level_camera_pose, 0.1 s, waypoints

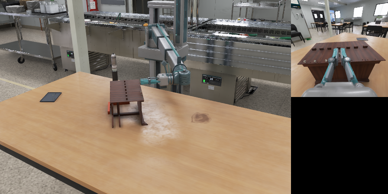R -27 563 1495, -99 4 -10, -10 1 100, 6. Base. Camera 763, -1 40 92, 100 3 0
R493641624401504490490501600006 B500500500

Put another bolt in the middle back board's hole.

R492646623401500489489501599000
